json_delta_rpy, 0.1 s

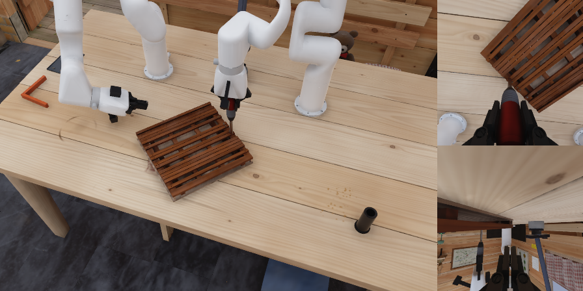R 342 -263 87, -44 81 -38, -88 -48 0, 2. L 336 83 202, 0 1 -100, 11 -99 -1, 32. Camera 1209 348 1122, -59 -21 -78, -32 95 -1

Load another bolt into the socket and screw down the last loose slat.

{"right": {"grip": 0.00}, "left": {"position": {"x": -0.2, "y": -0.2, "z": 2.1}, "rotation": {"roll": -0.1, "pitch": 0.1, "yaw": 0.2}, "grip": 0.00}}
